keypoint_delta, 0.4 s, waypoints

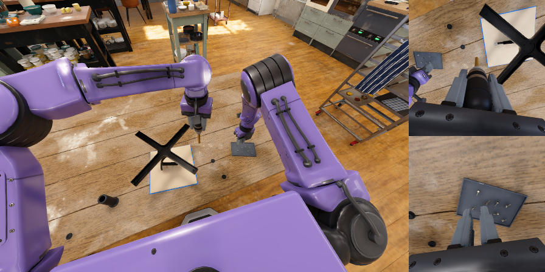R 210 677 416, 0 100 -6, 91 3 41, 16. L -23 404 320, 0 100 0, -99 0 17, 35. Base. Camera 754, 0 83 56, 100 0 0

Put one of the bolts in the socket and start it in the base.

R498506503502500510496499484 L501499500509500498489500502 B500500500
